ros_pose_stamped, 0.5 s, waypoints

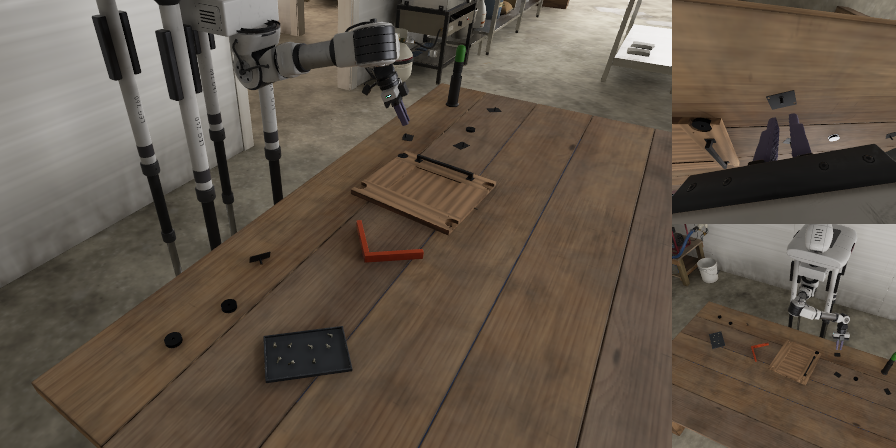R 524 351 60, 45 14 -88, -31 95 0, 16. Base. Camera 1105 -910 672, -45 66 -60, 83 56 0
pose: {position: {x: 0.5239, y: 0.3514, z: 0.0603}, orientation: {x: -0.152, y: 0.958, z: 0.037, w: 0.240}}
gripper: {position: 0.0158}
base: {forward: 0.0000, left: 0.0000, turn_left: 0.000}

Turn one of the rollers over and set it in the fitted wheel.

pose: {position: {x: 0.5280, y: 0.3530, z: 0.0240}, orientation: {x: -0.142, y: 0.888, z: 0.066, w: 0.432}}
